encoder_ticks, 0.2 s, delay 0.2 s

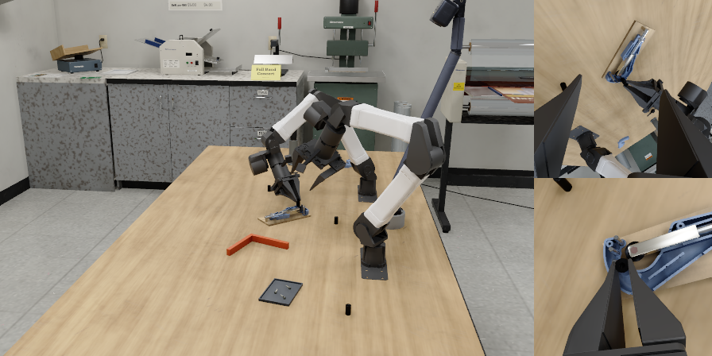R joints 22 29 101 65 51 75, 304 -53 56, -41 51 -75, 83 55 -8, 12. L joints 33 -34 118 64 79 -86, 269 180 199, 35 -44 -83, 75 -40 53, 75. Camera 153 1757 693, 13 -95 -30, -99 -14 0
2293,2376,3194,2789,2627,2899,12,2418,1659,3387,2774,2950,1064,75

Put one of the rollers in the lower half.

2283,2388,3202,2784,2601,2889,2,2418,1659,3387,2774,2950,1064,75
